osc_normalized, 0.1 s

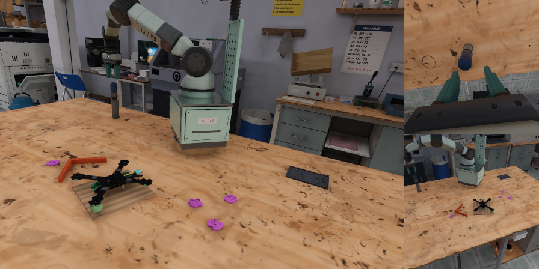R 361 -493 999, 0 0 -100, 72 -70 0, 52. Camera 286 953 1220, -29 -88 -37, -96 29 7

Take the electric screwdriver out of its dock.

[0.001, -0.003, 0.002, 0.001, 0.002, -0.006, -0.10]
